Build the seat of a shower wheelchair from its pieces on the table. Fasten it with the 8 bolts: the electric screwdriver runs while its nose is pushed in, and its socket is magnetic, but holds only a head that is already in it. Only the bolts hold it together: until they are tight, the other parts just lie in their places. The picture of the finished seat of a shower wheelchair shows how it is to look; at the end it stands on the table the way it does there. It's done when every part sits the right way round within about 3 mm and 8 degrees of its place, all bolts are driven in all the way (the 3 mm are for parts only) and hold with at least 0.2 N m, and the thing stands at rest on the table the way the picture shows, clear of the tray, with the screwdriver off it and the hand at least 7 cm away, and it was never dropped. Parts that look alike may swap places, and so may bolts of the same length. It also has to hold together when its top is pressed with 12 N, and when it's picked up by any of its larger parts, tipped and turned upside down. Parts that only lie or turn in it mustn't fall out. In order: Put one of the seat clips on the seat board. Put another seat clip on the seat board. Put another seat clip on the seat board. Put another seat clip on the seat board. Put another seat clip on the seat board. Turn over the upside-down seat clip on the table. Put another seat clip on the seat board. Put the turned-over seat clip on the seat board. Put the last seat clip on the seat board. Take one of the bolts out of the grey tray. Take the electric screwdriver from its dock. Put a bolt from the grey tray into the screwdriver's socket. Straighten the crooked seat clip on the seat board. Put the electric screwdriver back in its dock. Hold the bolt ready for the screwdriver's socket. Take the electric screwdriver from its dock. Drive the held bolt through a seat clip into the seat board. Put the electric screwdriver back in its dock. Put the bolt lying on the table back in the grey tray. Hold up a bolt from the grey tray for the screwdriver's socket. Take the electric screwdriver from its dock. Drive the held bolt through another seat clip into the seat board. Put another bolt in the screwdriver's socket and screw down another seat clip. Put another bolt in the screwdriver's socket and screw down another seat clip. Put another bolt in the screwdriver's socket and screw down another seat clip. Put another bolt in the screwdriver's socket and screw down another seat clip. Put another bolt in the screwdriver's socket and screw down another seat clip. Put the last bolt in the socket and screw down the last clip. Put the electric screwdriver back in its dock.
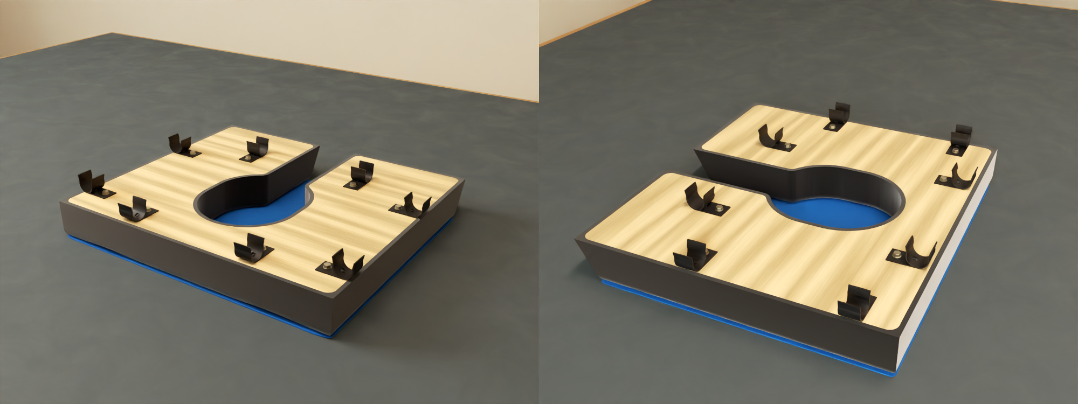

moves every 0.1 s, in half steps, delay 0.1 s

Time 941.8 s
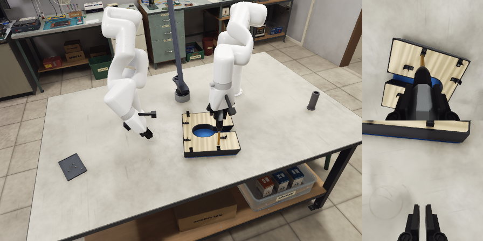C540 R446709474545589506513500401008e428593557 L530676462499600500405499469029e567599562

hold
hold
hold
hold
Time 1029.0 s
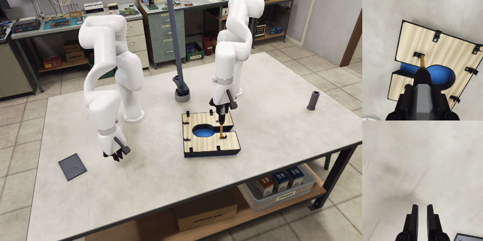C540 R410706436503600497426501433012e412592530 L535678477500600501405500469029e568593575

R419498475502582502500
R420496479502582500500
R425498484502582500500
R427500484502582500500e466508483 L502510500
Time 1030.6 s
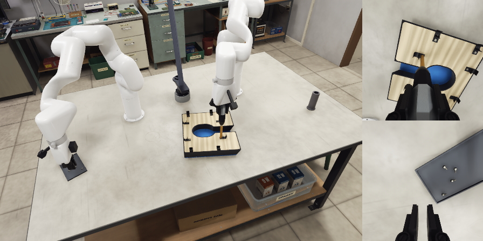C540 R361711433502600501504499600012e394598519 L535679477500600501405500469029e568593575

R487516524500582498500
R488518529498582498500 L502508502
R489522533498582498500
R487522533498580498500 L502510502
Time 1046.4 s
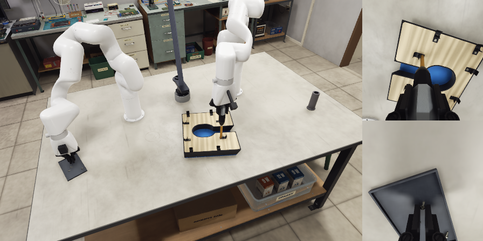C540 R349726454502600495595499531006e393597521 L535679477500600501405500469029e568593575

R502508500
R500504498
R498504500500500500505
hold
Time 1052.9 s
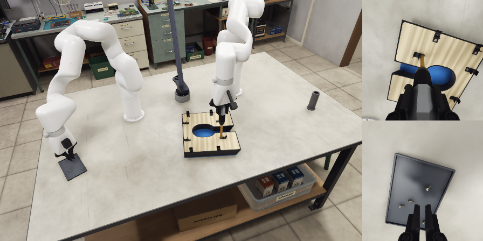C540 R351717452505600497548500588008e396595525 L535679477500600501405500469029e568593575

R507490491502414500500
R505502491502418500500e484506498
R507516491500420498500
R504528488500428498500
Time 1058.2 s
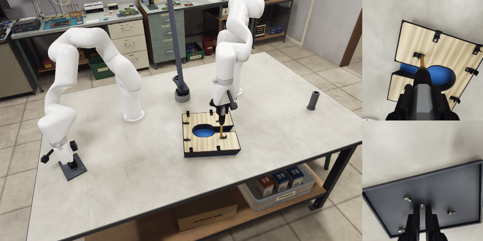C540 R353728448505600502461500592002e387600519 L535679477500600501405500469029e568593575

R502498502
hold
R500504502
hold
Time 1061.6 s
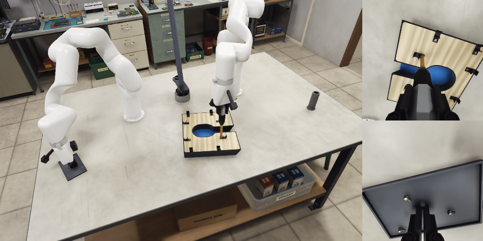C540 R353728449505600502461500592002e387600519 L535679477500600501405500469029e568593575

hold
hold
hold
hold
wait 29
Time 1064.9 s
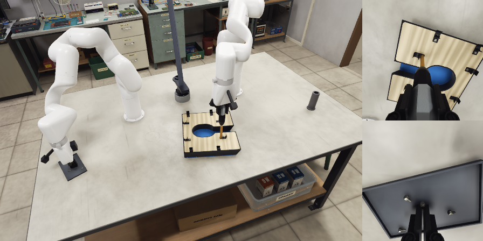C540 R353728448505600502461500592002e387600519 L535679477500600501405500469029e568593575

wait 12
R502500502 L500508502
R502488502 L502498502
R506474503500494500500 L501486504
R520456505498474502500 L501472504
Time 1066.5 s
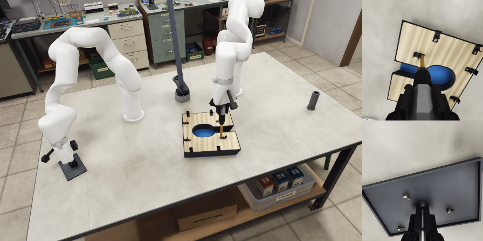C540 R354724449505600502458500591002e389599520 L535678477499600500405499469029e568593576

R543450514499452504500 L498454502500500500500
R556446516497438504500 L488440496497504504500
R562448517497432504500 L476440499493508509500
R566458519497430504500 L460450501485514518500
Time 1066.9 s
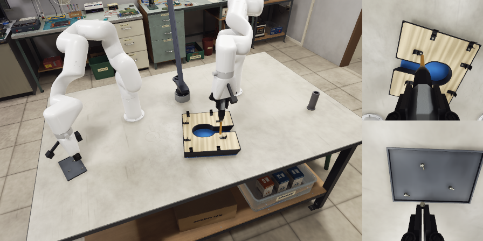C540 R363715452502600502428500569002e401593528 L533668477497600498404496471029e567592579

R574468518497428504500 L445466503483518524500
R578476521496428501500 L439484504482522528500
R580482523496430499500 L437488506482522528500
R578486523498432500500 L437494506482522528500
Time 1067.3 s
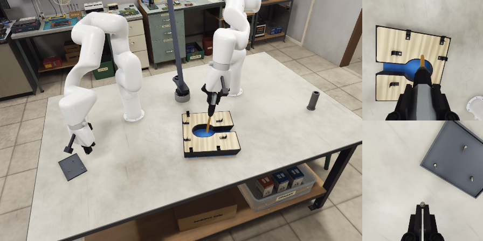C540 R379710456500600499403500526002e415591537 L521664478478597489404477487029e566591586

R582488521498430500500 L433496505484524530500
R578490523498430500500e550504547 L435498503486524528500
R577494525498432500500 L439498500486522528500
R579496525498430498500 L439502502486524528500
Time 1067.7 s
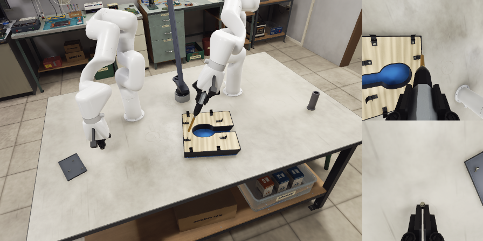C540 R395708461500600497403499477002e425591547 L508663479457589484410458506029e565591589

R583498525498430498500 L441510504488524531500
R584498523496430497500 L445512505490524531500
R586502522497430495500 L449518503492524529500
R586502522495432493500 L449524501493522525500
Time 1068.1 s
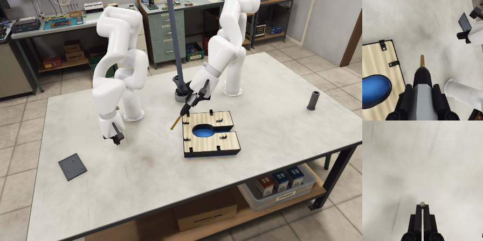C540 R412707466503600496426500432002e428593557 L496665480438577487423441524029e565591585

R584502519493432489500e491506535 L451532501495518520500
R584502519494432485500 L459528503496510512500
R580504521494434481500 L471522502499504506500
R580504521492436473500 L486510500
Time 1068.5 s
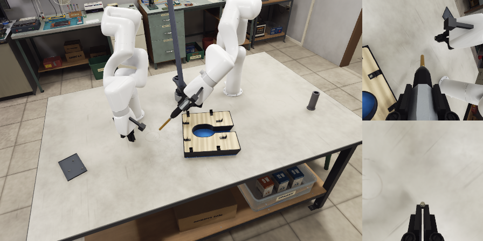C540 R429708470514599495466500406002e425594563 L488671480430571491431435532029e565593578

R578504521492440467500
R568506519497448465500 L502498498
R561502514499454466500
R541502512502468474500
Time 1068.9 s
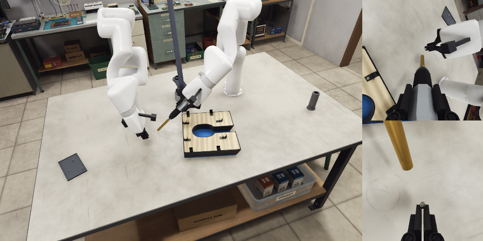C540 R444709474537593501504500400002e418592560 L488672480430571492431435532029e565593578

R523500507502480482500
R510498501501492490500
hold
R500500500500500498500
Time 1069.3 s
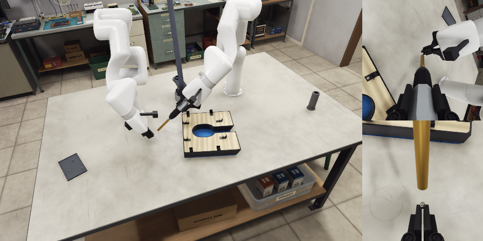C540 R447709475544590506513500401002e417592557 L488672480430571492431435532029e565593578

hold
hold
R500500500
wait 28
L496502499
L490510499
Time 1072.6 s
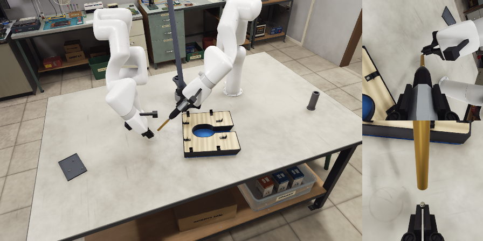C540 R447709475544589506513500401002e417592556 L487672480430571491431435532029e565593577

L484518500
L480522499
L480520497
L484514500
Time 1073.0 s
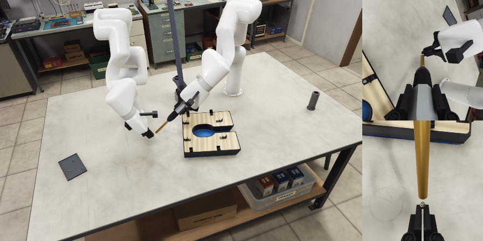C540 R447709475544589506513500401002e417592556 L484677480430571492431435532029e565594574

R500498500 L490506499
L494502499
L496504501
L496504501
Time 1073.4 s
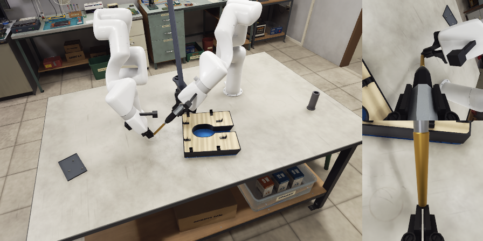C540 R447709475544590506513500401002e417592556 L482677479430571491431435532029e564594573

L494506499
hold
hold
hold
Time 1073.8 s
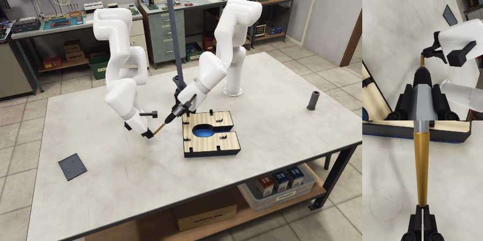C540 R447709475544590506513500401002e417592556 L482678479430571492431435532029e564594572

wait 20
L498502502508490501500
L500500502522476503500
L500500502538460505500
L498502502550448507500
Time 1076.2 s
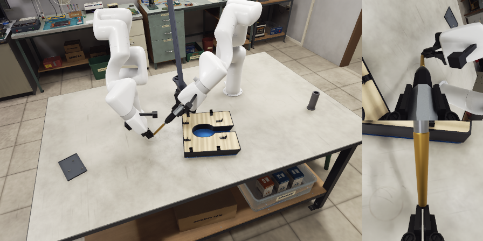C540 R447709475544590506513500401002e417592556 L482678479430570492429431517029e564594573

L498502500557442508500
L498502500561438508500
L498502500557442508500
L498500500554446507500
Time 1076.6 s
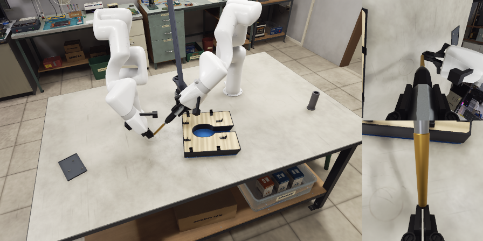C540 R447709475544590506513500401002e417592556 L482678479429570491438432461029e564594573

L498498500542458506500
L498500500528472504500
L498500500514486502500
L498502500506494501500
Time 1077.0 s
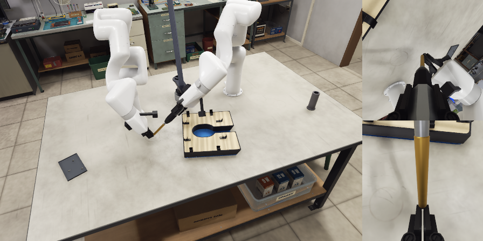C540 R447709475544590506513500401002e417592556 L482678479429570491454445430029e564594573

hold
L498502500
hold
hold
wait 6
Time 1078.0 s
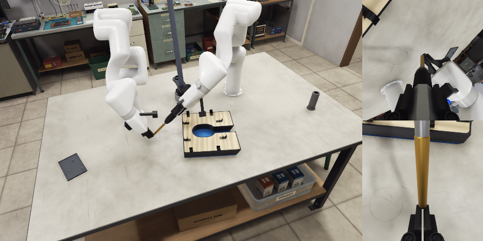C540 R447709475544590506513500401002e417592556 L482678479429570491455446429029e564594572

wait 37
R502500500500500500503
hold
L502496500
R500498500 L510486503
L523472507498504498500
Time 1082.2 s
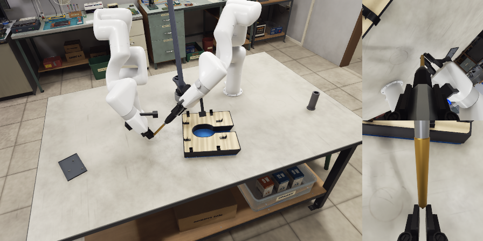C540 R447709475544590506513500401008e417592556 L482677480430571491455446429029e564594573

L541460512499506494500
L550454519500512486500
L551450525499518480500
L556454530500522474500
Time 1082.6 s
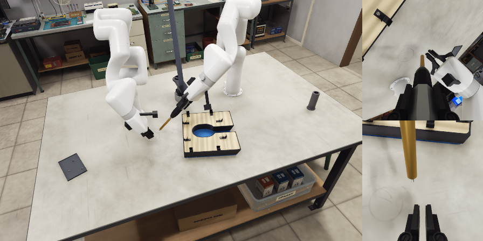C540 R447709475544590506513500401008e417592556 L491669483436577496445450433029e565592581

L562466537498524469500
L563478543498524469500
L567484545496524469500
L570490546496522469500
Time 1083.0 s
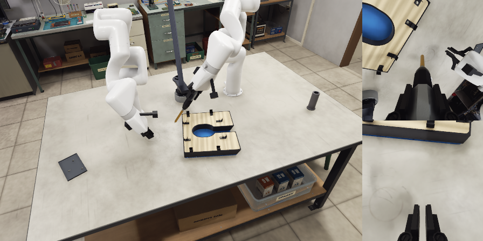C540 R447709475544590506513500401008e417592556 L504664492454589503426463444029e566591590

L572492548496522467500
L572496548496520467500
L574502546494520467500
L579508545493520465500
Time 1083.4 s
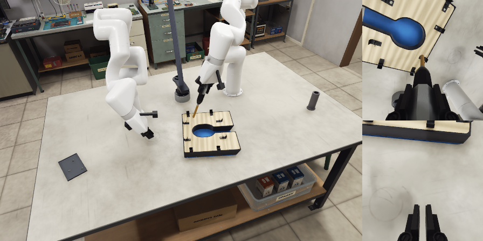C540 R447709475544590506513500401008e417592556 L521664502478598504411482459029e565591600

L577510543492518467500
L571522542494516469500
L556540532493512477500
L534550521496508485500
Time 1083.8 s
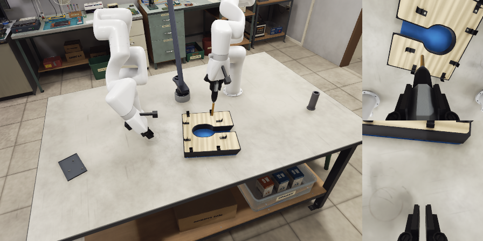C540 R447709475544590506513500401008e417592556 L533668509496600501405496468029e564592610

L513544512
L499526504
L498512500
hold
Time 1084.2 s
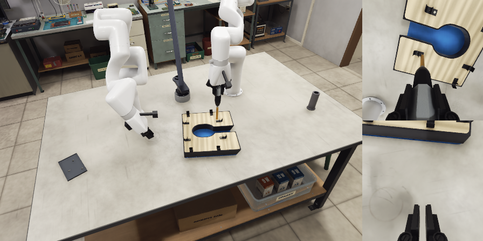C540 R447709475544590506513500401008e417592556 L534675510499600500405499469029e564592611

hold
L500498500500500498500
hold
hold
hold
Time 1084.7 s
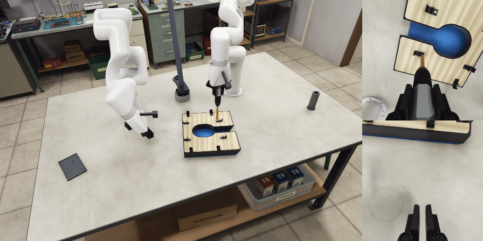C540 R447709475544590506513500401008e417592556 L534675510500600500405500469029e564592611

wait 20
L498500500498500498500
hold
L498502500
hold
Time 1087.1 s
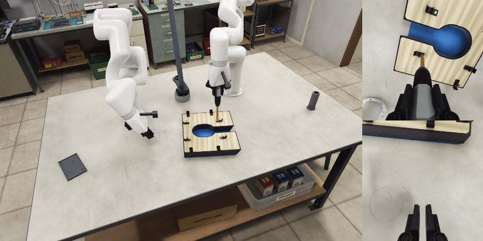C540 R447709475544590506513500401008e417592556 L534675510501600500405500469029e564592611

L500502500
hold
L500502500
L500502500
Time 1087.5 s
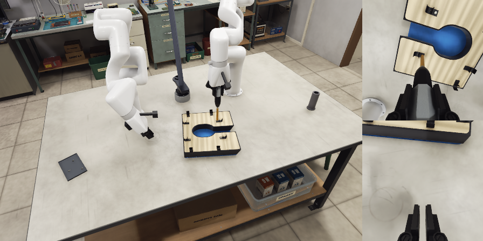C540 R447709475544590506513500401008e417592556 L534676510501600500405500469029e564592611

L500504500
L500504500
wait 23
L502502500
L502498500
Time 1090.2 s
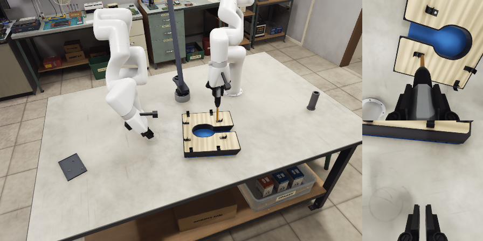C540 R447709475544590506513500401008e417592556 L534676510501600500405501469029e564592610

L502496500
L502496500502500500500
L500496498502500502500
hold
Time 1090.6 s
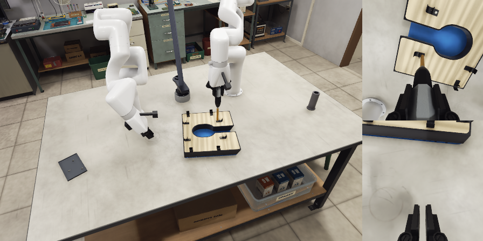C540 R447709475544590506513500401008e417592556 L534676510500600501405500469029e564592610

L500500500
L502502500
hold
L500504500
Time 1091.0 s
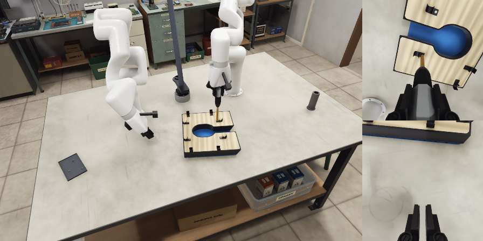C540 R447709475544590506513500401008e417592556 L534676510499600501405500469029e564592610

hold
hold
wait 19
L500500502
L500498502500500500500
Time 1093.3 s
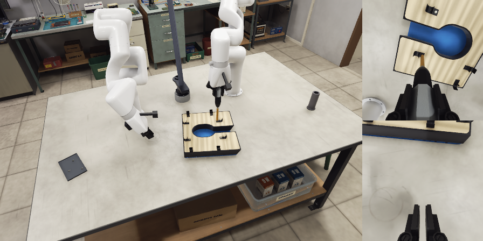C540 R447709475544590506513500401008e417592556 L534676510499600501405500469029e564592610

L502496500
L502496498502500502500
L502498498
hold
